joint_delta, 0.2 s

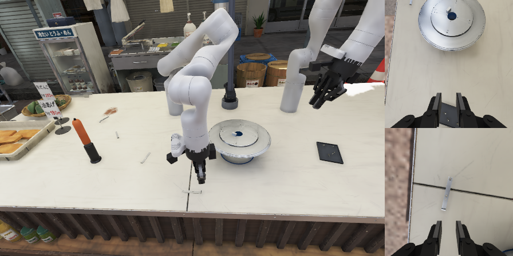R joints 44 62 62 74 -56 75 -63, 623 -153 81, 0 3 -100, -99 -16 0, 22. L joints -12 14 -10 105 -20 63 101, 434 252 251, 0 -33 -94, -100 0 0, 23. Camera 1041 -112 574, -81 -11 -58, -8 99 -8

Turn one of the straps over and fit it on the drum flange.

R510545541481458517407500 L500500500500500500500500
